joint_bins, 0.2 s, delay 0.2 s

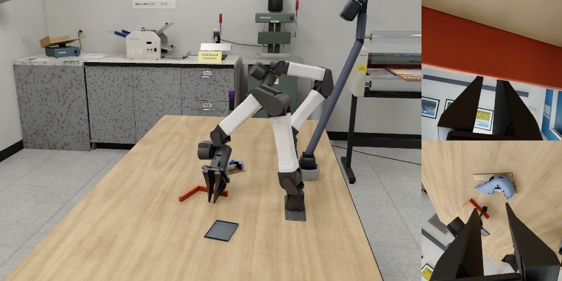R joints 21 -40 119 67 72 -96, 265 -212 211, 40 47 -79, -71 -38 -59, 33. L joints 20 12 123 51 140 100, 352 302 14, 19 74 -64, -97 24 -1, 17. Camera 153 1757 693, 13 -95 -30, -99 -14 0

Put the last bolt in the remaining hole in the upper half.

128 128 128 128 128 128 114 128 128 128 129 128 128 0
